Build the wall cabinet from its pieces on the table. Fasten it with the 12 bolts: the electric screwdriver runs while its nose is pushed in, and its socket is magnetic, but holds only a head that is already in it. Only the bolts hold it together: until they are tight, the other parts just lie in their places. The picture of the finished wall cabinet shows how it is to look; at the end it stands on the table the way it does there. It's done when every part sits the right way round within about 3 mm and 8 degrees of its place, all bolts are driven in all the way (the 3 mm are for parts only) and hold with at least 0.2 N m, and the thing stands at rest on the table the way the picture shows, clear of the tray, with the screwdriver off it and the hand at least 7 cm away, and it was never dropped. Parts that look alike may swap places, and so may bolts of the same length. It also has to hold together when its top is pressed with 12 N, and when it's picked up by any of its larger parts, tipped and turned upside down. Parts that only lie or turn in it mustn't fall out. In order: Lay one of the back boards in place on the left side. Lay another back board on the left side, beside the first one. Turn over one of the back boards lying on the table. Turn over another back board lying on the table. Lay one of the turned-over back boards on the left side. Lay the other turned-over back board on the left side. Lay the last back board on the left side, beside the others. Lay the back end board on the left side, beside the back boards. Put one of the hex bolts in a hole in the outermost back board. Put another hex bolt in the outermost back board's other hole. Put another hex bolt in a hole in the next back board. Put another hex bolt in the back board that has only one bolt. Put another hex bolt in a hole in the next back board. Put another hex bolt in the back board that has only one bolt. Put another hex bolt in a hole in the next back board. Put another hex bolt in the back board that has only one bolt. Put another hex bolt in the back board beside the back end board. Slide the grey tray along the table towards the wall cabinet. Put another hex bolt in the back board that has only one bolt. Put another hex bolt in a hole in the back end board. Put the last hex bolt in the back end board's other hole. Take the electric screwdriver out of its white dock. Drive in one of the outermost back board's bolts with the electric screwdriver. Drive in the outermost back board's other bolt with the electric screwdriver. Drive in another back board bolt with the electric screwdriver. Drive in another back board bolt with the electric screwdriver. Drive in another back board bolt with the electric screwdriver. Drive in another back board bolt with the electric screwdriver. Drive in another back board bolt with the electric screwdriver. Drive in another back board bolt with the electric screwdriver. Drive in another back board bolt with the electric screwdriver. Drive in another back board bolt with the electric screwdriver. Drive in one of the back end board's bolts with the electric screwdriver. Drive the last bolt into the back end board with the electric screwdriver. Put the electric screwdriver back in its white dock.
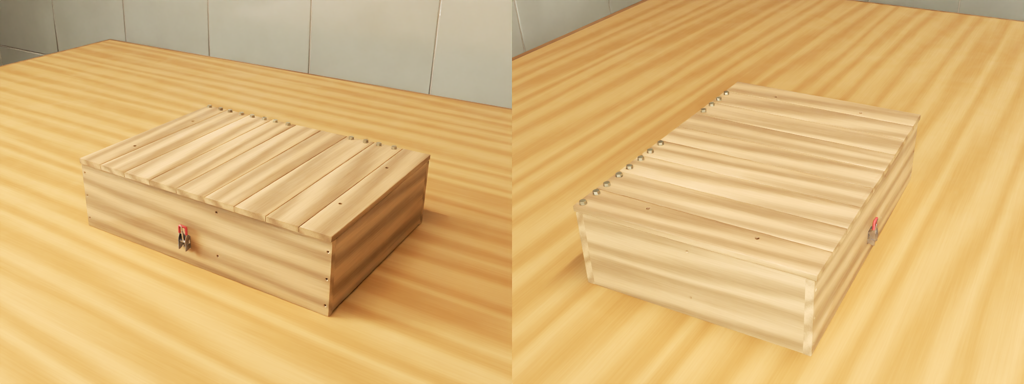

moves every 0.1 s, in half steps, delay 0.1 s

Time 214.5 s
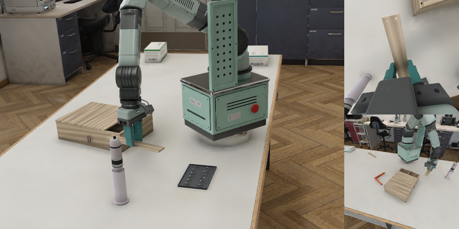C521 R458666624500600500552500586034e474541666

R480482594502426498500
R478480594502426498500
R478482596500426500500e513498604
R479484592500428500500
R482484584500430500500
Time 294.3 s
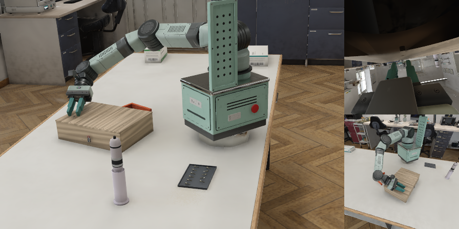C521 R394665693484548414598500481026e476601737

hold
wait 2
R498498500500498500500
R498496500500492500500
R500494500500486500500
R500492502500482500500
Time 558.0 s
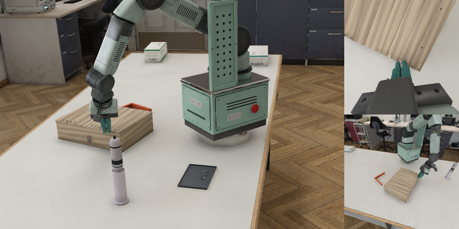C521 R431669656496593536600502507006e477546645

hold
hold
hold
hold
hold
hold
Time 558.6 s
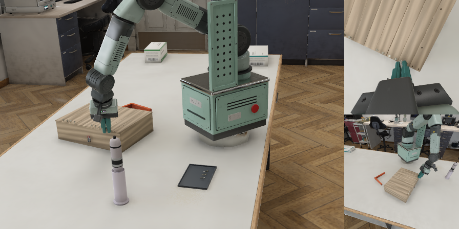C521 R431669656496593536600502507006e477546645

hold
hold
hold
hold
hold
hold
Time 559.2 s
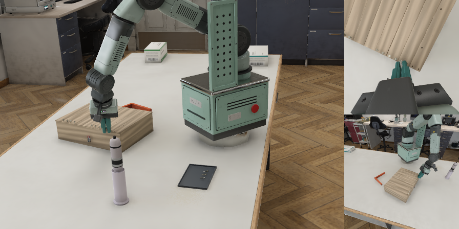C521 R431669656496593536600502507006e477546645

hold
hold
hold
hold
hold
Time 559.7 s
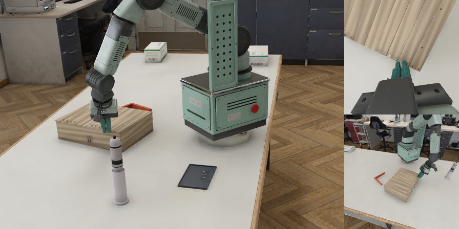C521 R431669656496593536600502507006e477546645

hold
hold
hold
hold
hold
hold
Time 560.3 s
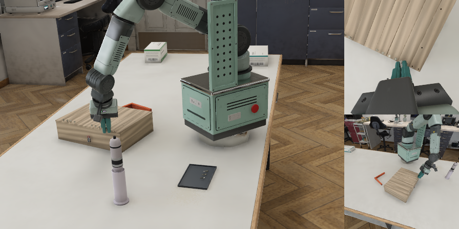C521 R431669656496593536600502507006e477546645

hold
hold
hold
hold
hold
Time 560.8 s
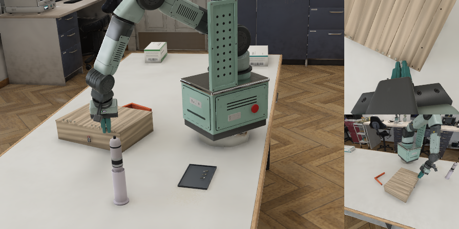C521 R431669656496593536600502507006e477546645

hold
hold
hold
hold
hold
hold
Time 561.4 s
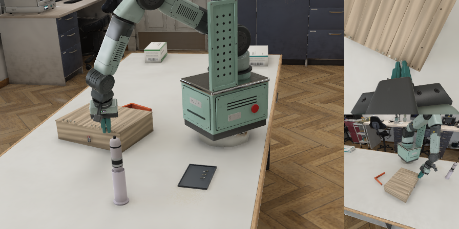C521 R431669656496593536600502507006e477546645

hold
hold
hold
hold
hold
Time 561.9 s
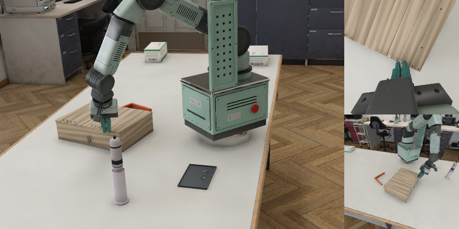C521 R431669656496593536600502507006e477546645

hold
hold
hold
hold
hold
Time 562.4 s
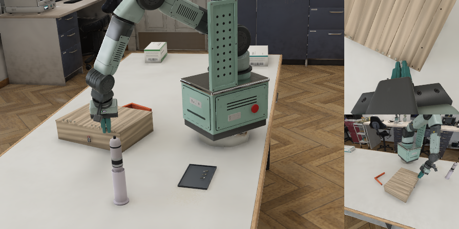C521 R431669656496593536600502507006e477546645

hold
hold
hold
hold
hold
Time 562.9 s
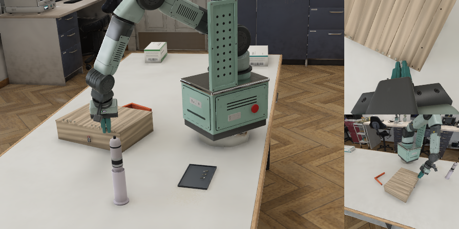C521 R431669656496593536600502507006e477546645

hold
hold
hold
hold
hold
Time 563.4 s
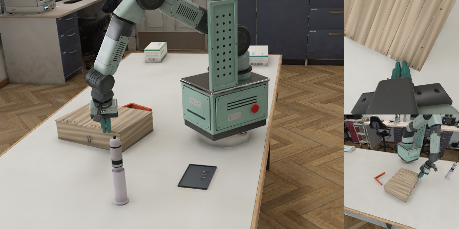C521 R431669656496593536600502507006e477546645

hold
hold
hold
hold
hold
